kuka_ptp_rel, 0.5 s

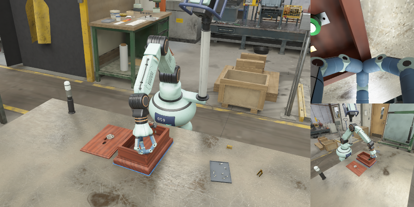R joints -6 31 88 18 37 -51, 589 114 98, 24 23 -94, 69 64 33, 0, tips 0 -8 132, 7 5 132, -7 4 132. Torso joints 180. Base. Camera 1561 565 907, -82 -34 -45, -39 92 2

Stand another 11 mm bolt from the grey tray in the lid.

PTP_REL {A1 -0.02, A2 -1.49, A3 -0.16, A4 -0.65, A5 1.53, A6 0.84}
GRIP(0.0)
SET_middle({middle_x 0.9, middle_y 0.0, middle_z -0.5})
